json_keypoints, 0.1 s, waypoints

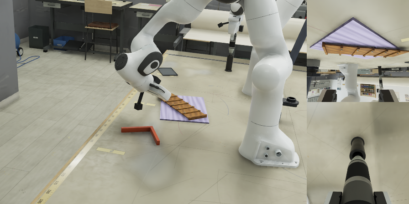R 225 -733 221, 0 0 -100, -17 -99 0, 37. L 498 211 123, -41 -65 -64, 84 -54 1, 50. Camera 202 1715 701, 19 -91 -37, -97 -23 7
{"right": {"points": [224.8, -732.5, 341.5, 230.0, -704.7, 221.5, 220.5, -760.4, 221.5]}, "left": {"points": [547.0, 288.9, 199.9, 527.8, 192.3, 122.9, 468.4, 230.1, 122.5]}}

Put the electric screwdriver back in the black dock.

{"right": {"points": [225.1, -731.2, 326.6, 227.3, -721.6, 206.6, 224.0, -741.4, 206.7]}, "left": {"points": [547.8, 288.1, 199.1, 527.9, 191.5, 122.2, 468.6, 229.5, 122.1]}}
